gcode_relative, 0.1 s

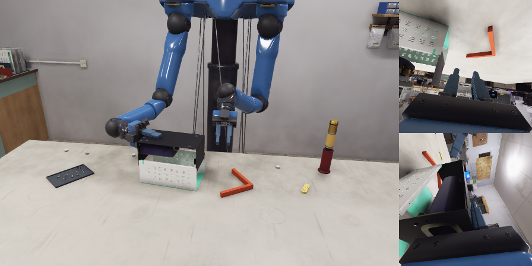R 599 -206 156, 43 90 1, 0 -1 100, 27. L 543 34 142, 76 -1 -65, 1 100 0, 30. Base. Camera 1563 54 609, -91 -10 -39, -11 99 1

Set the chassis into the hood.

T1 G91 G1 X-0.1 Y0.0 Z-1.6 A0.0 B0.0 C0.0 S0.3
